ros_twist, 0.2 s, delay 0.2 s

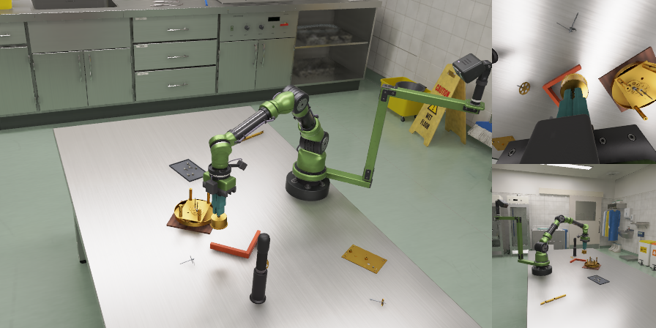R 482 -171 149, 4 4 -100, -30 -95 -5, 5. Camera 1715 333 1079, -82 -28 -50, -36 93 7

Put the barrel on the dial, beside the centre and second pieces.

twist: {linear: {x: -0.084, y: -0.168, z: 0.032}, angular: {x: 0.03, y: 0.05, z: -1.09}}
gripper: {position: 0.000}
